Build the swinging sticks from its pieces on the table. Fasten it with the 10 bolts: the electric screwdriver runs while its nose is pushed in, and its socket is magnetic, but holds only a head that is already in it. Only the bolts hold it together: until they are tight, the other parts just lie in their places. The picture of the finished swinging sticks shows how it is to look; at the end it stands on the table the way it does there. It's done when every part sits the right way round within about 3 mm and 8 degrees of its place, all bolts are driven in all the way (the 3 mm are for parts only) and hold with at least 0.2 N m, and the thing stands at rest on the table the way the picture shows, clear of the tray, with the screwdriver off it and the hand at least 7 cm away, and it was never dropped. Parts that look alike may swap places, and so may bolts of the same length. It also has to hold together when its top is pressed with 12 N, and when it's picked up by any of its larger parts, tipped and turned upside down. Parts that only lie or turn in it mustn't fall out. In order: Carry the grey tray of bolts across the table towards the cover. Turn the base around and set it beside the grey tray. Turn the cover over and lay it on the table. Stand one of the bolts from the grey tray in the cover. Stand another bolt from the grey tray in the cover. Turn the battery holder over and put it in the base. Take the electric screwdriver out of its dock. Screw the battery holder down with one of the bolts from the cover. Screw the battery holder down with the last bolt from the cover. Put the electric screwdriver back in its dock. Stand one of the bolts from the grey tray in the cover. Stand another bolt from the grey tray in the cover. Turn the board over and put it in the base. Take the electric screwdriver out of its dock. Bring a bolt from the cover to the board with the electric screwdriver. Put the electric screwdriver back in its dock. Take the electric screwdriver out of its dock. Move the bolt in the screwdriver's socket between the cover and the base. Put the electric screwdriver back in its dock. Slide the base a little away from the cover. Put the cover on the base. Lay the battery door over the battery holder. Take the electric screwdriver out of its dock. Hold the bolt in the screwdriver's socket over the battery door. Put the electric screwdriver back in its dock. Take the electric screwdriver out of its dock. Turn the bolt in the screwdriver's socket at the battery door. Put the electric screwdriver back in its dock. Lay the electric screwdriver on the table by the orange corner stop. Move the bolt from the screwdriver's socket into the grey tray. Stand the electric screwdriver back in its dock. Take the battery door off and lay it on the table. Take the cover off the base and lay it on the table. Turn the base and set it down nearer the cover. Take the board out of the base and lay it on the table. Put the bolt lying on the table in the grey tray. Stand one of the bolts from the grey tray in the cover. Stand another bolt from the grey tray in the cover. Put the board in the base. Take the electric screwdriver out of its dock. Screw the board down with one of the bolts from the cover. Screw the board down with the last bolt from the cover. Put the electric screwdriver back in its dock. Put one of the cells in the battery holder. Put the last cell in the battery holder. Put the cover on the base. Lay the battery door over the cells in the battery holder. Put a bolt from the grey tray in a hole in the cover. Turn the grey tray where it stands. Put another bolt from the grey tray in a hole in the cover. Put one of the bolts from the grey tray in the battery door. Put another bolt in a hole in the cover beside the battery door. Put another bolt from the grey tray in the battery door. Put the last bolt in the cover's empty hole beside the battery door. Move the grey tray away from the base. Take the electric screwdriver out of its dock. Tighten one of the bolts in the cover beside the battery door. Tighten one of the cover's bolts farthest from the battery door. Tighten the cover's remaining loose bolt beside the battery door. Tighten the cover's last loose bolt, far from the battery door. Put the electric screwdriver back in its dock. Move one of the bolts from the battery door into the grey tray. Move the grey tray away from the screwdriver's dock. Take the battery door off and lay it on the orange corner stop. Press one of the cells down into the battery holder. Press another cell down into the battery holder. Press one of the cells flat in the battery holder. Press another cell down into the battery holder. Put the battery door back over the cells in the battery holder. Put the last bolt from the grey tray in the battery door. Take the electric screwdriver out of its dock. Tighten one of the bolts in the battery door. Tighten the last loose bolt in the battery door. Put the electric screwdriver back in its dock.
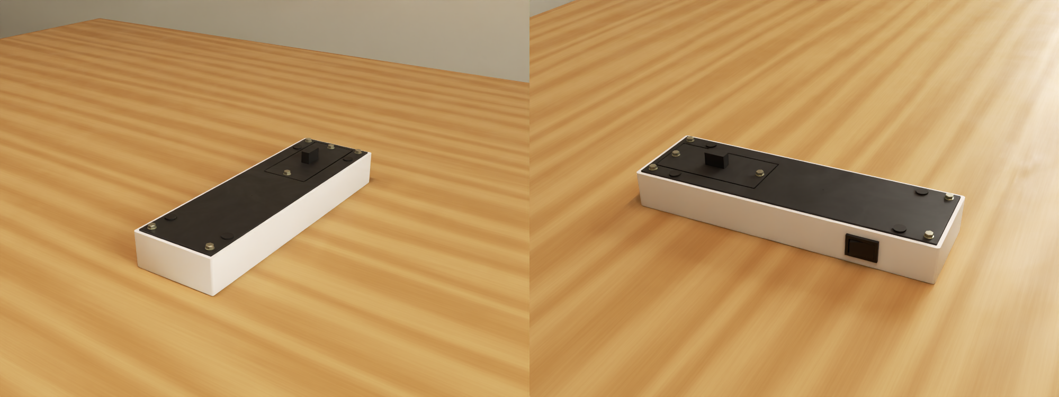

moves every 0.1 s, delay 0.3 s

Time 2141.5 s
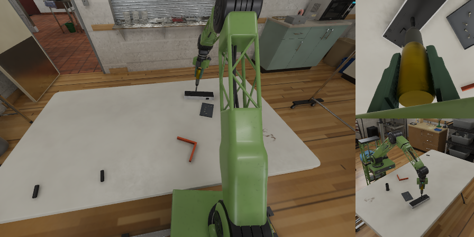C548 R537642486489599487578500438034e546521392 E502548

hold
hold
hold
hold
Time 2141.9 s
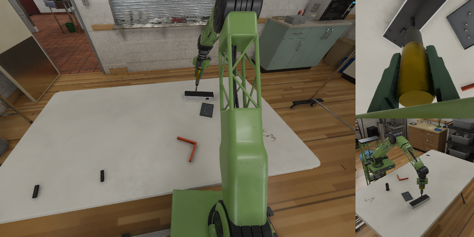C548 R537642486489599487578500438034e546521392 E502548

hold
hold
hold
hold
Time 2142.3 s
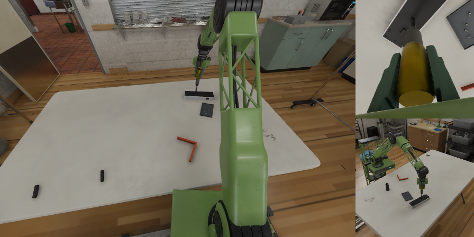C548 R537642486489599487578500438034e546521392 E502548

hold
hold
hold
hold
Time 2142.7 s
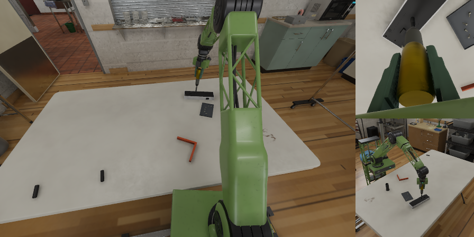C548 R537642486489599487578500438034e546521392 E502548

hold
hold
hold
hold
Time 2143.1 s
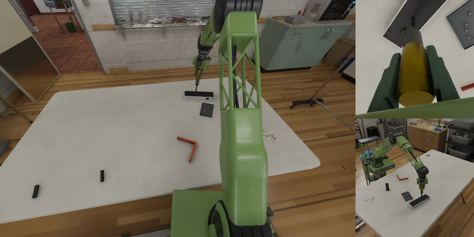C548 R537642486489599487578500438034e546521392 E502548

hold
hold
hold
hold
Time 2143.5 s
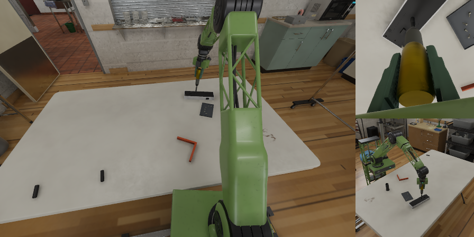C548 R537642486489599487578500438034e546521392 E502548

hold
R500498500
R500497500
hold
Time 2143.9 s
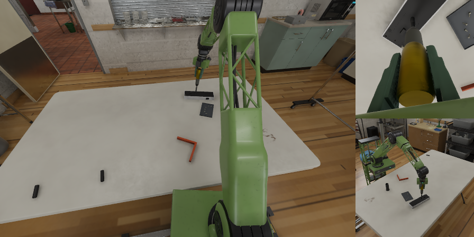C548 R537642486489599487578500438034e546521392 E502548

hold
hold
hold
hold
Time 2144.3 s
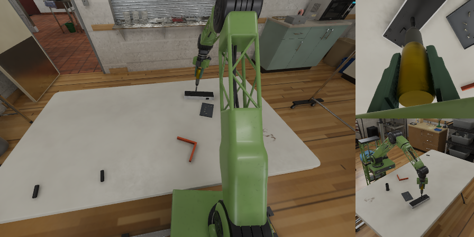C548 R537641486489599487578500438034e546521392 E502548

hold
hold
hold
hold
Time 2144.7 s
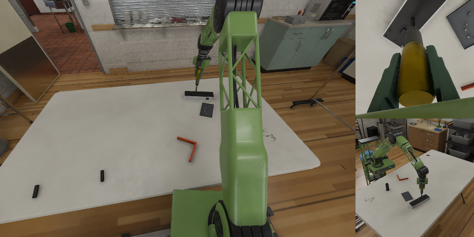C548 R537641486489599487578500438034e546521392 E502548

hold
hold
hold
hold
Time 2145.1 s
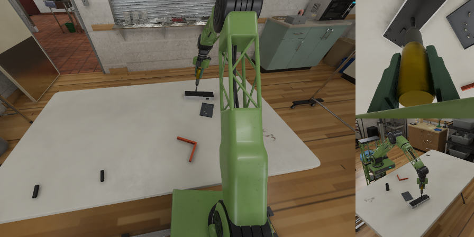C548 R537641486489599487578500438034e546521392 E502548

hold
hold
hold
hold
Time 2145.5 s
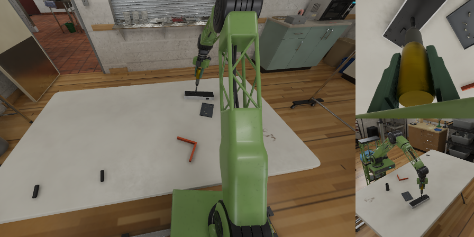C548 R537641486489599487578500438034e546521392 E502548

hold
hold
hold
hold
